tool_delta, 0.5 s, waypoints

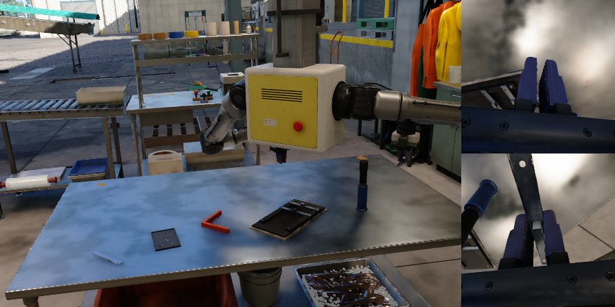R 662 577 1629, 0 100 0, 82 0 -57, 15. L 205 660 1916, 0 100 -1, 92 0 39, 8. Base. Camera 819, -2 31 95, 100 5 0

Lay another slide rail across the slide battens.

R500487485500500543485 L500500500500500500501 B500500500
